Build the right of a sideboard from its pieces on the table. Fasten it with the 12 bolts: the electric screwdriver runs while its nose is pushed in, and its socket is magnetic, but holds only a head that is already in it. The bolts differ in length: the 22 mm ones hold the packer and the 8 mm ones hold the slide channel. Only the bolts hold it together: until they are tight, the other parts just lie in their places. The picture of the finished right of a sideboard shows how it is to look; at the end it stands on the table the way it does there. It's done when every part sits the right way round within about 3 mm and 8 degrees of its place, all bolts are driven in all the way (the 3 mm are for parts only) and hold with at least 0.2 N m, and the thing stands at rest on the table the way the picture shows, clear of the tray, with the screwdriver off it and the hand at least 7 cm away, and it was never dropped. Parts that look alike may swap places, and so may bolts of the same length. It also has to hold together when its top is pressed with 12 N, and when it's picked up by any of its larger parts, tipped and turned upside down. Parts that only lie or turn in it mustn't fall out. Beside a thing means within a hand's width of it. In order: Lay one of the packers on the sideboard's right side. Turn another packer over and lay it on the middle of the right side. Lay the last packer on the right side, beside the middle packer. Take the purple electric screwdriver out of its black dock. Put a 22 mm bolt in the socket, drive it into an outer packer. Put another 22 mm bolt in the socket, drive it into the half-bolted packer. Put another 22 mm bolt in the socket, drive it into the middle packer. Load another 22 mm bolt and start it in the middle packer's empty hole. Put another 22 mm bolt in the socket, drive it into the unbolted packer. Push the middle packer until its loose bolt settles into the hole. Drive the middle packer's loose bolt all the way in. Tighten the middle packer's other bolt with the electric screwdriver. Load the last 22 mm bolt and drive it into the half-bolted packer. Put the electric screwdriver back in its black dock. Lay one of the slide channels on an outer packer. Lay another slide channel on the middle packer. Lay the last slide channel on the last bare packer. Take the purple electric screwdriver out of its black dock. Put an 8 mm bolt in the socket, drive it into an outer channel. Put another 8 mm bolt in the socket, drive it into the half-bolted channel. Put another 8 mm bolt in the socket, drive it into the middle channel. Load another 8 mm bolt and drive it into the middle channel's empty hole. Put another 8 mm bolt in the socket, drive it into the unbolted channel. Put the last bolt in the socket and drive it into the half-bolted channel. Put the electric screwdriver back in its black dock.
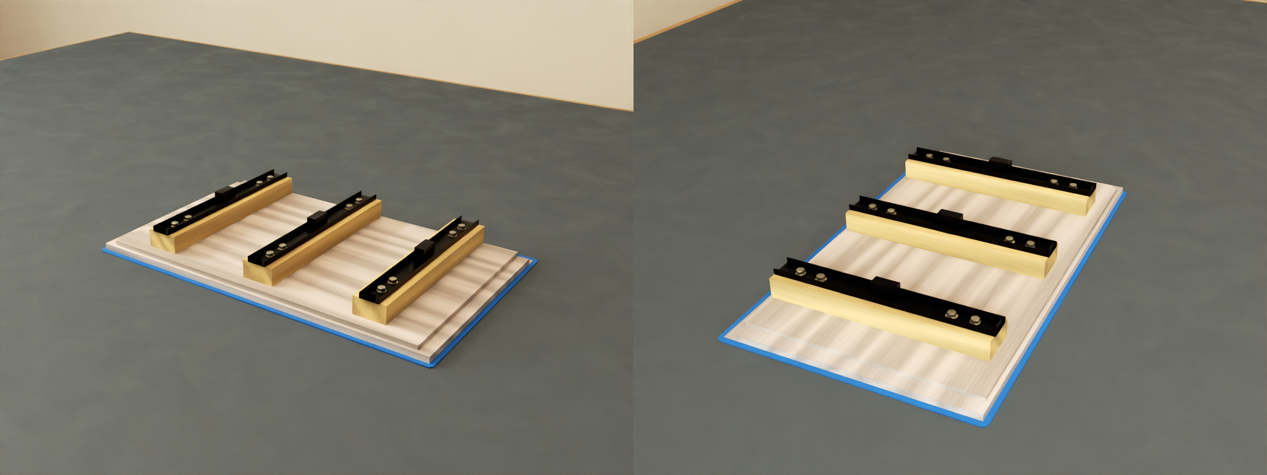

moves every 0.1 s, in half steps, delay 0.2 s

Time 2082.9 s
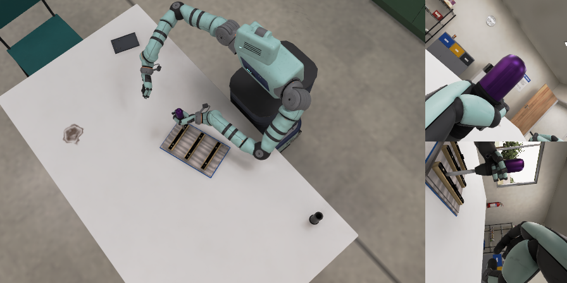C570 R388940473453572449536464414003t514528591i515550591m505537562e434907577 L427932446420489559558509581000t530448587i516471566m505474563e535948402

hold
hold
hold
Lm499487482
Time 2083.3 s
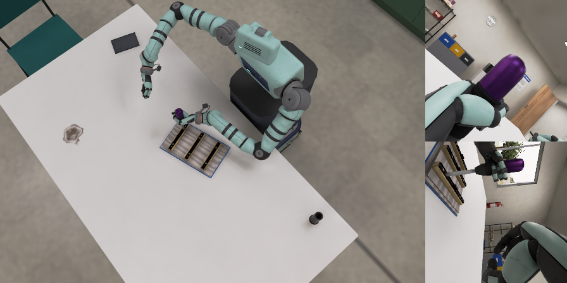C570 R388940473453572449536464414003t514528591i515550591m505537562e434907577 L427932446420489559558509581000t530448587i516471566m505474563e535948402

Li501492476
hold
hold
hold
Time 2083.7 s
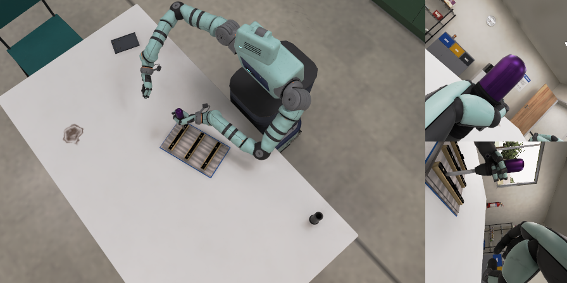C570 R388940473453572449536464414003t514528591i515550591m505537562e434907577 L427932446420489559558509581000t530448587i516471566m504474563e535948402

hold
Lm500487482
hold
hold
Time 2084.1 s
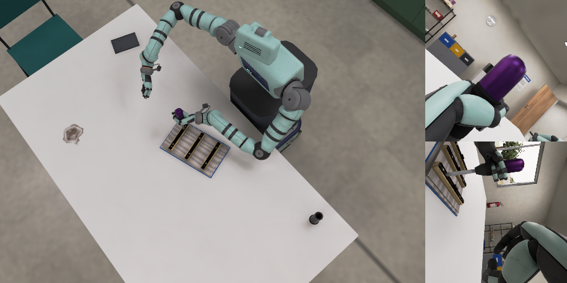C570 R388940473453572449536464414003t514528591i515550591m505537562e434907577 L427932446420489559558509581000t530448587i516471566m504474563e535948402

Lm501487482
hold
hold
hold
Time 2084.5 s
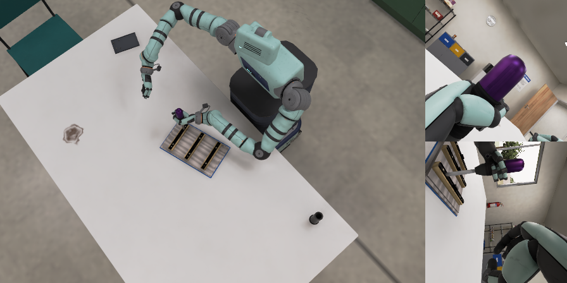C570 R388940473453572449536464414003t514528591i515550591m505537562e434907577 L427932446420489559558509581000t530448587i516471566m505474563e535948402

hold
hold
hold
hold
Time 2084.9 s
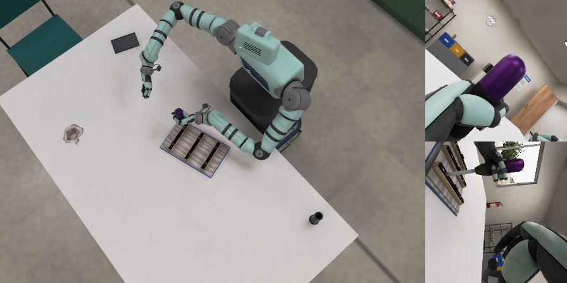C570 R388940473453572449536464414003t514528591i515550591m505537562e434907577 L427932446420489559558509581000t530448587i516471566m505474563e535948402

hold
hold
hold
hold
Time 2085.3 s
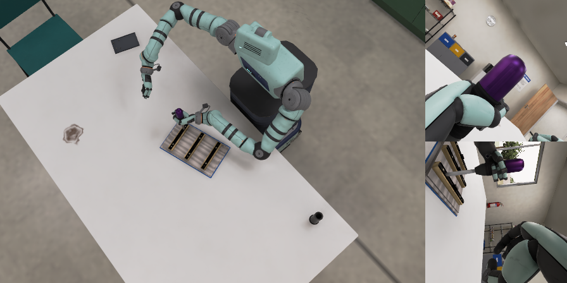C570 R388940473453572449536464414003t514528591i515550591m505537562e434907577 L427932446420489559558509581000t530448587i516471566m505474563e535948402

Lm500487482
hold
hold
hold
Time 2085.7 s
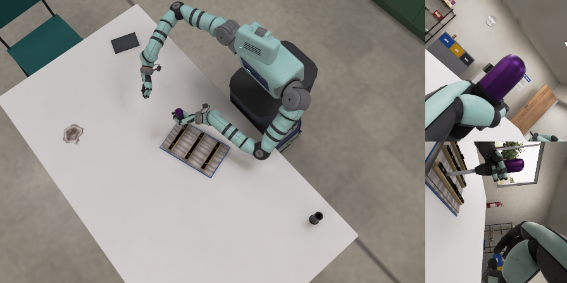C570 R388940473453572449536464414003t514528591i515550591m505537562e434907577 L427932446420489559558509581000t530448587i516471566m505474563e535948402

hold
hold
hold
hold
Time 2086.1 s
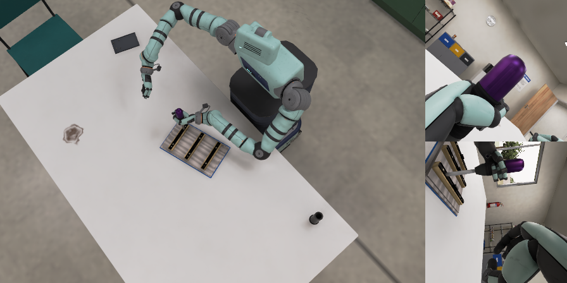C570 R388940473453572449536464414003t514528591i515550591m505537562e434907577 L427932446420489559558509581000t530448587i516471566m505474563e535948402

Lm499487482
L502504499
L502502499
L503500498503500501500
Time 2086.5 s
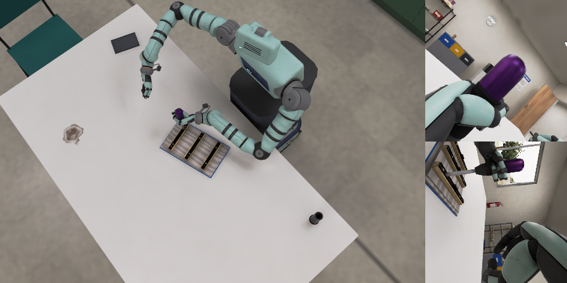C570 R388940473453572449536464414003t514528591i515550591m505537562e434907577 L427932446420489559558509581000t530448587i516471566m504474563e535948402

L503496498
L503496501
L503494501501500502500m500487482
L503490498
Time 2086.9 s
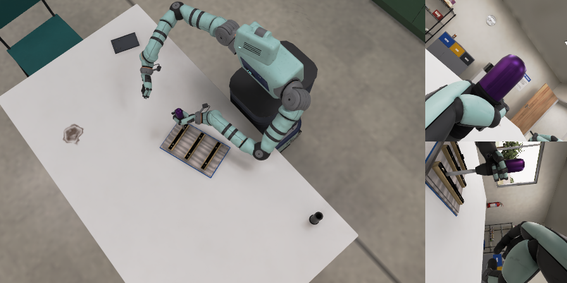C570 R388940473453572449536464414003t514528591i515550591m505537562e434907578 L427931446420490559558508581000t530448587i516471566m504474563e535948401

L503480498
L503458501m501487483
L503452501
L503462501
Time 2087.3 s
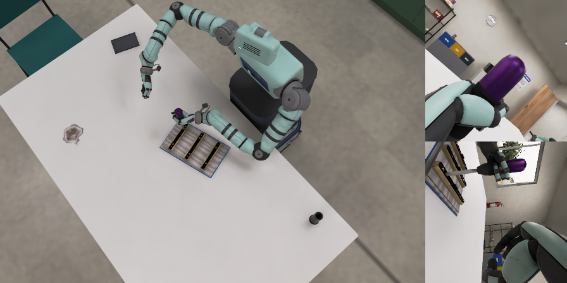C570 R388940473453572449536464414003t514528591i515550591m505537562e434907578 L427928446420489559558508581000t530448587i516471566m504474563e534946400

L504474502
L503488501
hold
hold
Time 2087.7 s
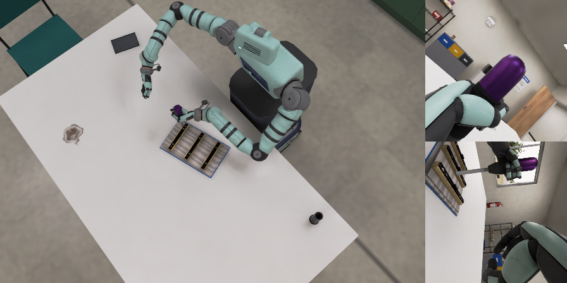C570 R388940473453572449536464414003t514528591i515550591m505537562e434907578 L427922446420489559558508581000t530448587i516471566m505474563e532943399

hold
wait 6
R504494500 L504492500
R504480500e505526497 L506478499e503484501
R505460502499500503500e514540492 L507460501498500501500i500492476e507462508
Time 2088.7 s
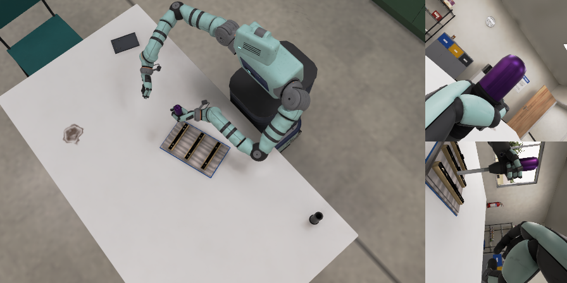C570 R388940473453572449536464414003t514528591i515550591m505537562e434907578 L427921446420488559558508581000t530448587i516471566m505474563e532943399

R505448504e518530487 L506450503e509444511
R505448504e518514478 L506450503e511438515
R503458501e514506476 L504456500e511442515
R501470497e512504477 L501468497e509454511
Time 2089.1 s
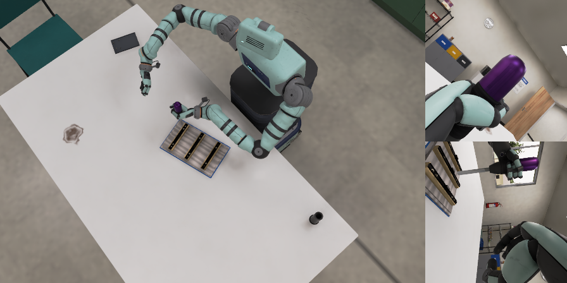C570 R388929473452571449537464415003t514528591i515550591m505537562e437912576 L427911447420488559558509581000t530448587i516471566m505474563e534933400

R501488497501500497500e509510479 L500486496501500497500i501492476
L500498496m500487482
R502498499
hold
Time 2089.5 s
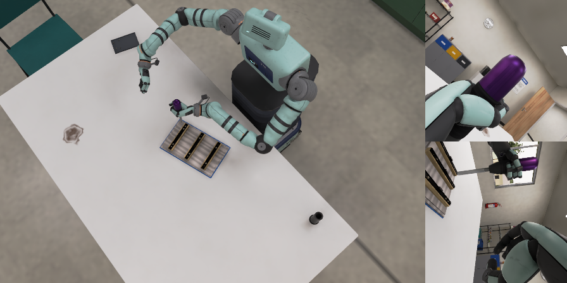C570 R388926473453572449536463414003t514528591i515550591m505537562e440913573 L427908446420488559558508581000t530448587i516471566m505474563e536927402

hold
R504494500
L504494502
B500495500
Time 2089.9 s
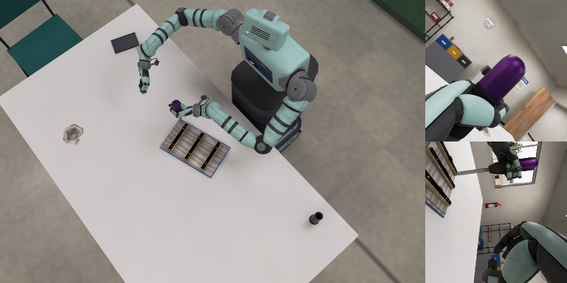C570 R388926473453572449536463414003t514528591i515550591m505537562e439913573 L427908446420488559558508581000t530448587i516471566m505474563e536927402

B500486500
B500475500
B500465500
B500456500
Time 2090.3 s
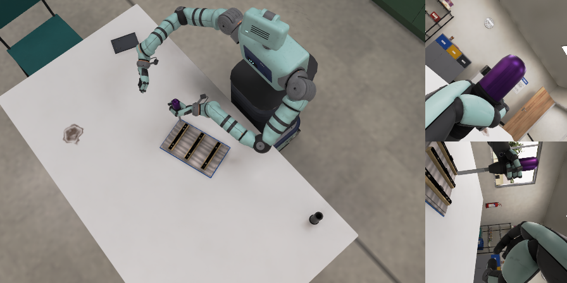C570 R386926475453572449537464414003t514528591i515550591m505537562e438913575 L425908448420488559558508581000t530448587i516471566m505474563e534927405

B501449500
B501443500
B500438500
B500436501
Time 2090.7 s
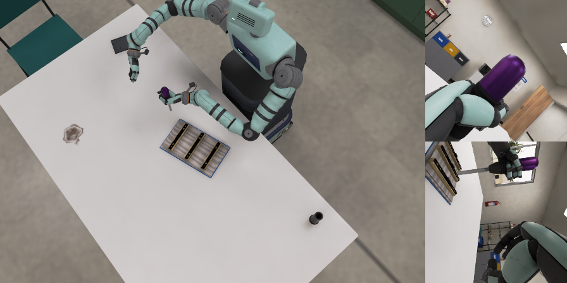C570 R370926494453572449536463414003t514528591i515550591m505537562e421913594 L408908467420488559558508581000t530448587i516471566m505474563e517927424

B501435501
B501435500
B500438500
B500444500
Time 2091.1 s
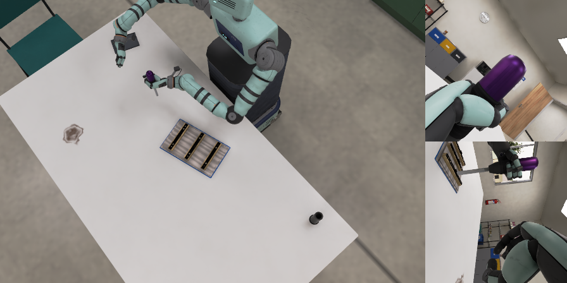C570 R351926516453572449537463414003t514528591i515550591m505537562e402913616 L389908489420488559558508581000t530448587i516471566m505474563e498927446

B500450500
L509494495 B500457500
B500466500
B501477500
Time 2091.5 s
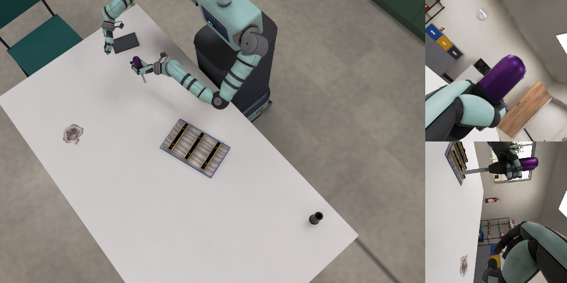C570 R336926533453572449537463415003t514528591i515550591m505537562e387913633 L375908507420488559558508581000t530448587i516471566m505474563e484927463

B501487500
hold
hold
hold
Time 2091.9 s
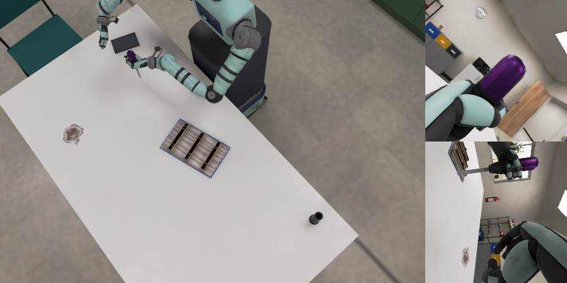C570 R331926538453572449537463415003t514528591i515550591m505537562e382913638 L370908511420488559558508581000t530448587i516471566m505474563e479927468

hold
hold
hold
hold
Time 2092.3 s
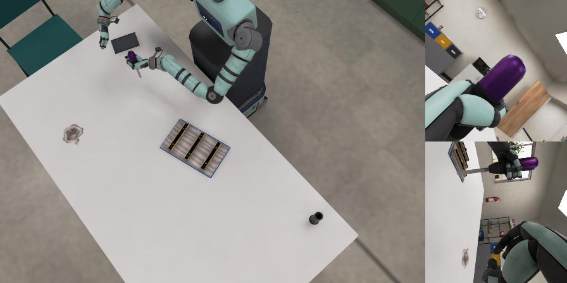C570 R331926538453572449537463414003t514528591i515550591m505537562e383913638 L370908511420488559558508581000t530448587i516471566m505474563e479927468

Li501492476
hold
hold
hold
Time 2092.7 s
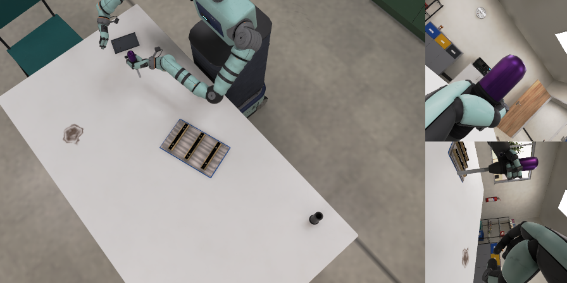C570 R332926538453572449537463414003t514528591i515550591m505537562e383913638 L370908511420488559558508581000t530448587i516471566m505474563e479927468

hold
hold
hold
hold
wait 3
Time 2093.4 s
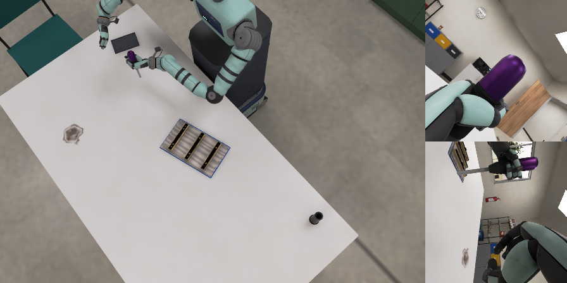C570 R331926538453572449537463414003t514528591i515550591m505537562e383913638 L370908511420488559558508581000t530448587i516471566m504474563e479927468

hold
hold
hold
hold
hold
hold
hold
hold
hold
hold
hold
hold
hold
hold
hold
hold
hold
hold
hold
hold
Lm501487483
hold
hold
hold
hold
Lm500487483
hold
hold
hold
hold
hold
hold
hold
hold
hold
hold
hold
Lm500487483
hold
hold
hold
hold
hold
hold
hold
hold
hold
hold
hold
hold
hold
Lm499487482
hold
hold
hold
hold
Lm501487483
hold
hold
hold
hold
hold
hold
hold
hold
Li500492476
hold
hold
hold
hold
Li501492476
hold
hold
Lm500487482
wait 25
Li501492476
hold
hold
Lm501487483
hold
hold
hold
hold
hold
hold
hold
hold
hold
Lm500487482
hold
hold
hold
hold
hold
hold
R505506509506494499500
R505518520513486499500t500501500
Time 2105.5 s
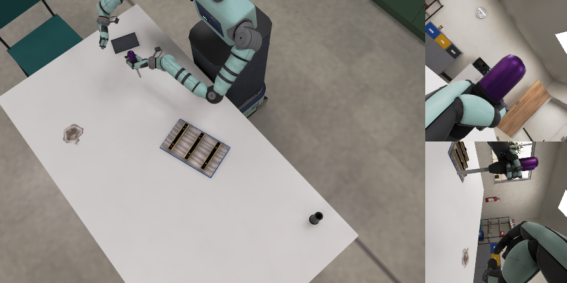C570 R331926538453572449537463414003t514528591i515550591m505537562e383913638 L370908511420488559558508581000t530448587i516471566m505474563e479927468

R506534536523476496500
R508548551532468496500
R508556560536464495500
R509556561538464494500 Lm500487483
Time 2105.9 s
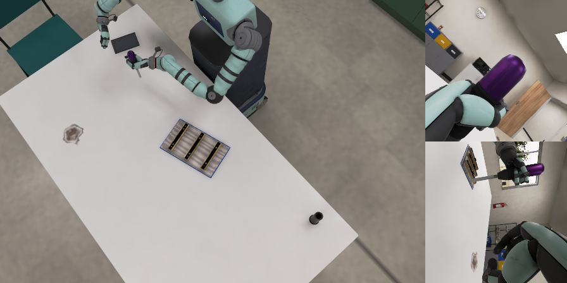C570 R332933544462580453548474416002t514528591i515550591m505537562e382911638 L370908511420488559558508581000t530448587i516471566m505474563e479927468

R509558561538462494500
R508558562538462494500i500499500
R508560562538464494500t500502499i500498499
R511562560539464496500t501504498i501496498m500500498 Lt499489493
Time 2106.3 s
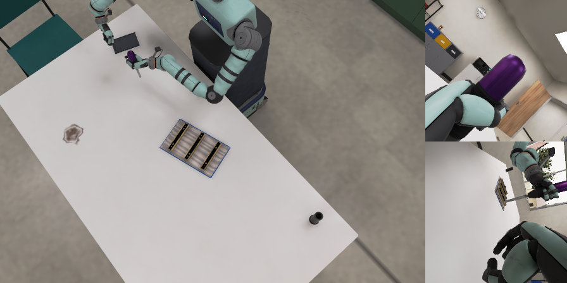C570 R334947558476592468570493429002t514529591i515550591m505537562e379908635 L370908511420488559558508581000t530448587i516471566m505474563e479927468

R512564558539462496500t501500500i500500501m500500499
R511562556538462494500t500499501m500500501
R509550548535468496500
R506536536527476499500m500500501
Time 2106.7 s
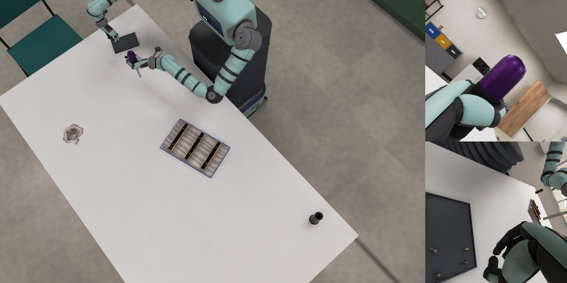C570 R336962572486598489587507452000t515531590i516548591m505537561e376908629 L370908511420488559558508581000t530448587i516471566m505474563e479927468

R506520519518486499500
R504504507
hold
hold
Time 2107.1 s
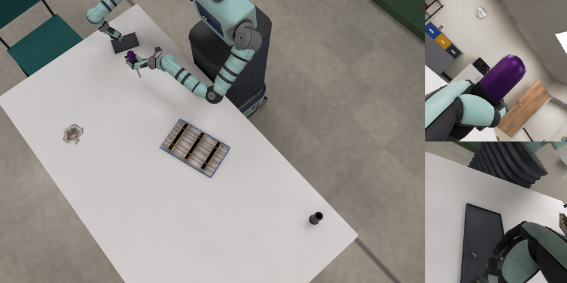C570 R337969579488599503594512467001t515529591i515550592m505537563e375909625 L370908511420488559558508581000t530448587i516471566m505474563e479927468

Lt498489493
hold
hold
hold
hold
hold
hold
hold
hold
hold
hold
hold
hold
hold
hold
hold
Li500492476
hold
hold
hold
hold
hold
Li501492476
hold
hold
hold
hold
hold
hold
Lm500487482
hold
hold
hold
Lt498489493
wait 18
R505502504i500499500
R505514513500504500500
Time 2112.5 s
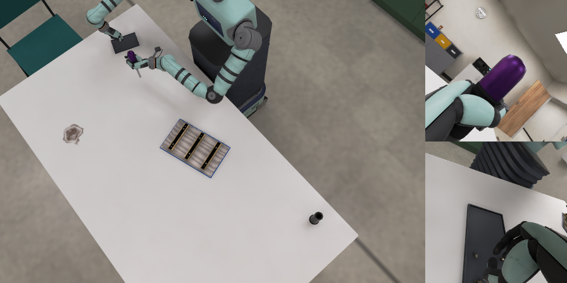C570 R336970579488599504594512467001t515529591i515550592m505537563e375909625 L370908511420488559558508581000t530448587i516471566m504474563e479927468

R505522518500506500500
R507522517498504501500t500501500
R508520514500504500500
R506516506
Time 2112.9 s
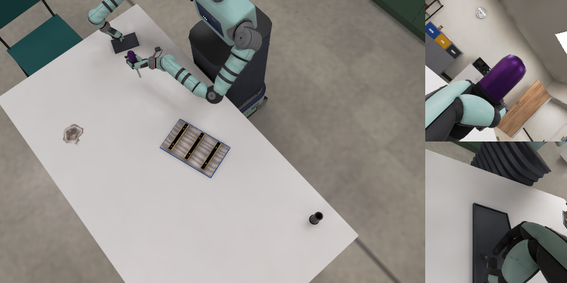C570 R337975582489599504593512464001t515529591i515549592m505537562e377911627 L370908511420488559558508581000t530448587i516471566m504474563e479927468

R504510502 Li501492476
R503504501
hold
Ri499502502
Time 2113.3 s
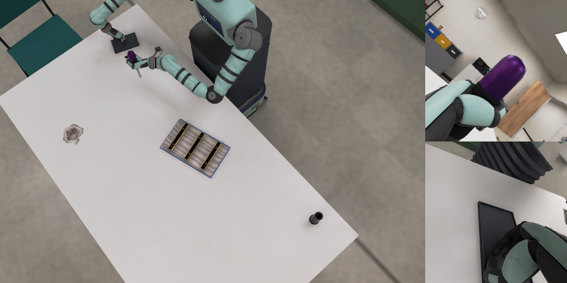C570 R338977583489599504592512463000t515530591i516547591m505537562e377912626 L371908511420488559558508581000t530448587i516471566m504474563e479927468

Rt500504500i500497502
Rt500505500
Ri500497501
Rt500502499i500499500m500500499
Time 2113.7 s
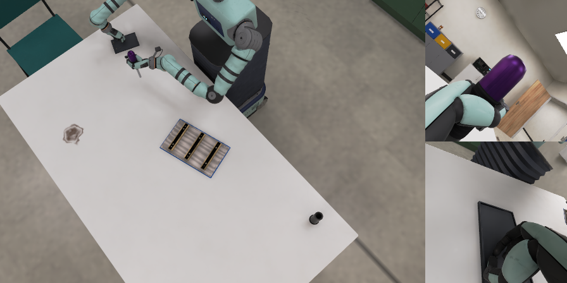C570 R338977583489599504592512463000t515531591i516546591m505537562e377912626 L371908511420488559558508581000t530448587i516471566m504474563e479927468

Rt500503498i500498499m500500497
hold
Rm500500497
Rm500500497
hold
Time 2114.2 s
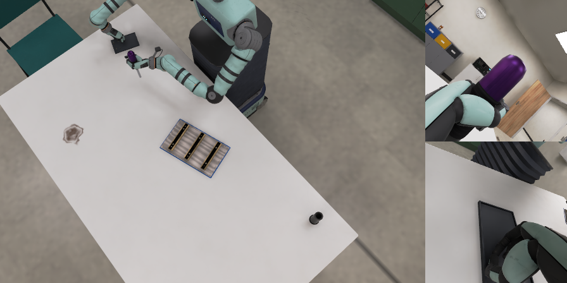C570 R338977583489599504592512463000t515534590i516544590m506537559e377912626 L370908511420488559558508581000t530448587i516471566m504474563e479927468

Rm500500498
Rm500500498
hold
hold
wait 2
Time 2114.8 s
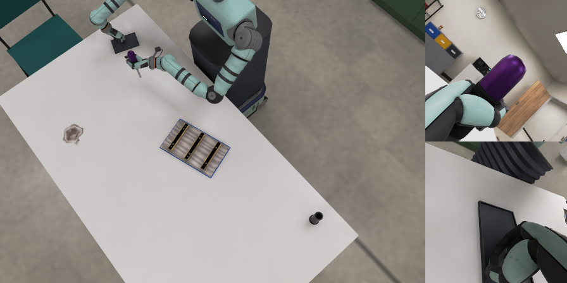C570 R338977583489599504592512463000t515534590i516544590m506537556e377912626 L370908511420488559558508581000t530448587i516471566m505474563e479927468

hold
hold
Lm501487483
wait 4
R502500503i500499501 L502494496499498498500
R502496503498498501500t500502499 L502490487499494498500
R502490503494498497500t500501499m500500501 L501486481502490499500
R502482499482498489500 L500486479502488499500
R510472481473496490500i500499500m500500502 L502486478502488499500m500487482
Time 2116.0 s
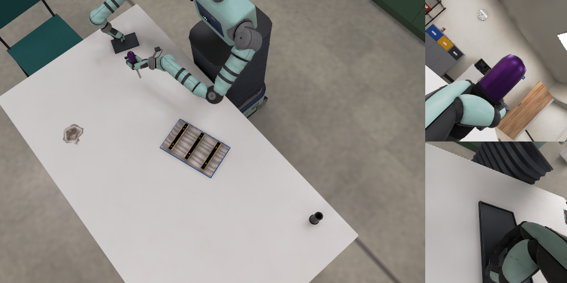C570 R338977583490599502593510464000t515534590i516544591m506537556e377912627 L370907509417488555555507583000t530448587i516471566m505474563e479926467

R526468449471492498500 L503486477501488497500
R538468425471490505500 L505486476501488497500
R542470416468490509500 L503488477502488499500
R543474414469490511500m500500501 L503488480502488499500
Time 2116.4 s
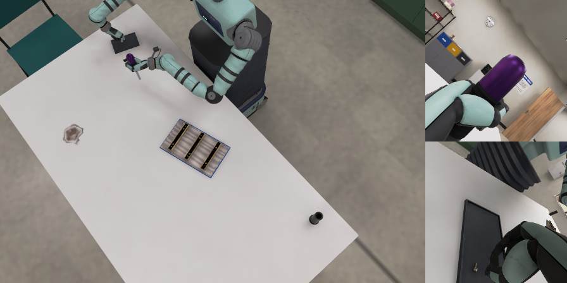C570 R342971573493598481595500468000t514534590i516544591m506537558e378913628 L370905503413488547547506588000t530448587i516471566m505474563e479926467

R544476415468488509500 L503488480501488497500
R543474414467490507500 L502486478499488498500
R543476409469490506500 L502486478502488499500t499489493
R544478406468490504500 L502486478502488499500m500487483
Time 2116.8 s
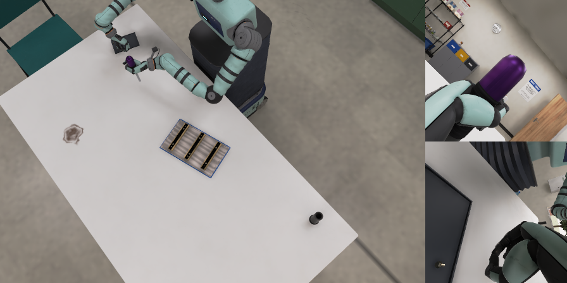C570 R351966553489590458597500476000t514534590i516544591m506537558e381919627 L370903498409489539539505592000t530448587i516471566m505474563e478925467

R544482411467490503500t500501500 L502486478502488499500
R542482412468490504500 L502486478501490497500
R544482411468490504500 L502486478501490497500
R544482411468490504500t500502499 L501486477502488499500
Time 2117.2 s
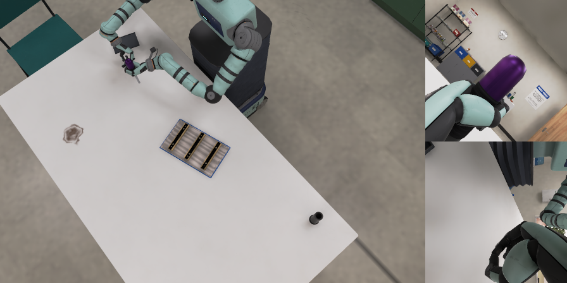C570 R359962531491577437599498484000t514534590i516544591m506537558e383927618 L369901493406489531531503595000t530448587i516471566m505474563e477924467

R541482410468490504500 L502486478502488499500
R541484410468490504500 L501486481501488497500
R541486410468490504500 L500486479501488497500
R543488409468490504500 L501486477502488499500t498489493m499487483
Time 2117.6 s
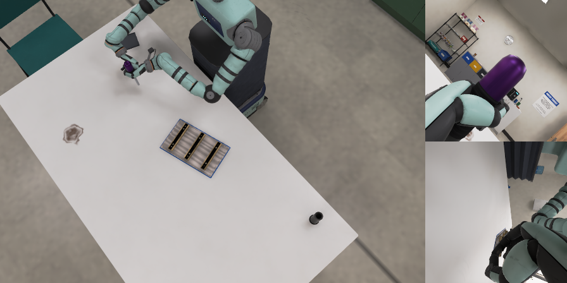C570 R368959510495559420600498492000t514534590i516544592m506537558e388934605 L369899488403489523523502597000t530448587i516471566m505474563e476923468

R542488407468490504500 L502486478502488499500
R539488418472492504500 L501484481502488499500
R532488438479494503500 L501484481501488497500
R522490462485496502500 L503488485501490497500
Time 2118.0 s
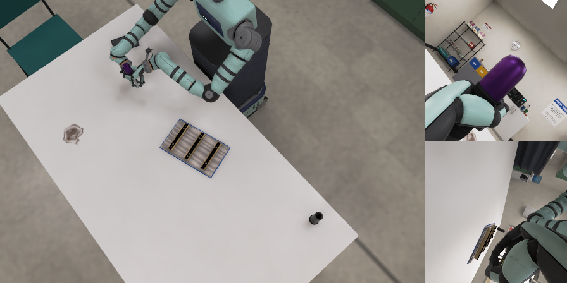C570 R377956490501539408600500501000t514534590i516544592m506537558e393937589 L368897482402489514514500599000t530448587i516471566m504474563e474922468

R513494486 L503492494m500487483
hold
Lm501487483
hold
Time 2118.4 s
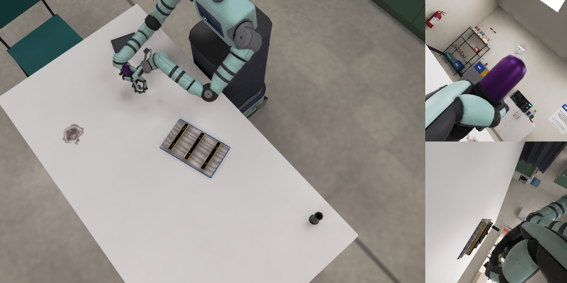C570 R380955484502533405600501503000t514534590i516544592m506537558e395938584 L368896480401490509509500600000t530448587i516471566m504474563e473922468

hold
hold
hold
R503496501
hold
Li500492476
hold
hold
hold
hold
hold
Li501492476
hold
hold
hold
hold
hold
hold
hold
hold
hold
hold
hold
hold
hold
hold
Lt498489493
hold
hold
Lm500487482
hold
hold
hold
hold
hold
hold
hold
hold
hold
hold
hold
hold
hold
hold
hold
hold
hold
hold
hold
Lm500487483
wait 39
Li501492476
hold
hold
hold
hold
hold
hold
hold
hold
Lm501487483
hold
hold
hold
hold
hold
hold
Lm500487483
hold
hold
hold
hold
hold
hold
hold
hold
Lm500487483
hold
hold
hold
hold
hold
hold
hold
hold
Lm499487483
hold
hold
Lt499489493
